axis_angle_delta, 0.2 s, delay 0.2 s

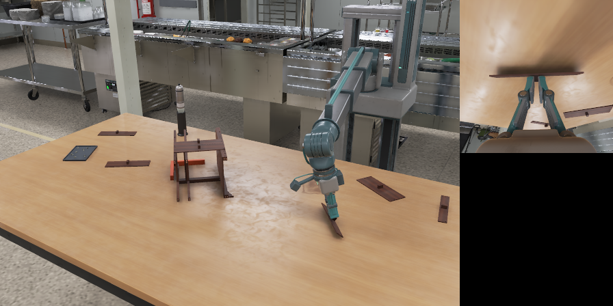R 988 240 38, -14 19 -97, -80 -60 0, 7. Base. Camera 2146 646 763, -76 -51 -40, -54 84 -3

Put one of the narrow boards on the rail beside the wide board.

position: 0.0 -0.1 -1.2; rotation: 0.81 0.59 0.00 23.9; gripper: 0.6
